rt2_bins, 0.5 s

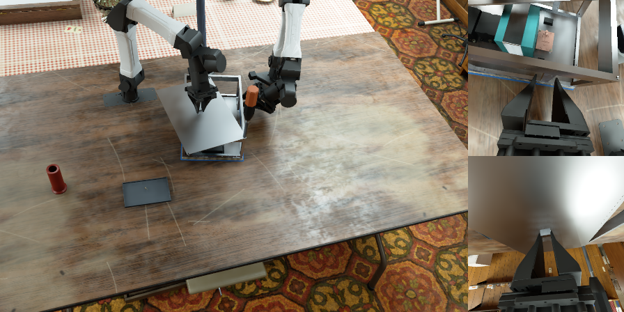R 308 -93 900, 48 5 -88, -13 99 -2, 17. L 229 93 827, -17 -68 -71, -97 24 0, 34. Camera 1401 -410 2071, -58 25 -78, 29 95 9

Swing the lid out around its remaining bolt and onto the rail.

0 128 128 128 128 128 128 231 141 140 158 123 113 123 140
